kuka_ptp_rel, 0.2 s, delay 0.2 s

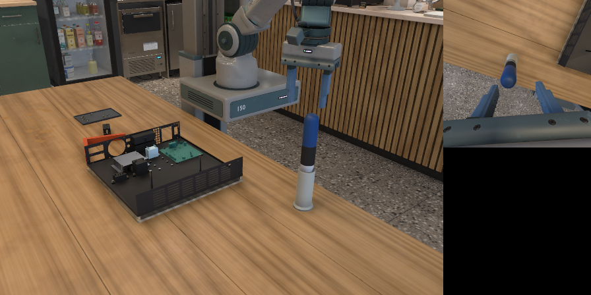R joints -9 45 -57 78 37 76 18, 594 -234 1025, 0 -1 -100, -92 -40 0, 60. Torso joints 500. Base. Camera 1146 -868 1304, -72 54 -43, 59 80 0

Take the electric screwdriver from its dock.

PTP_REL {A1 0.06, A2 0.10, A3 0.11, A4 -0.25, A5 -0.08, A6 0.21, A7 -0.10}
GRIP(64.9)
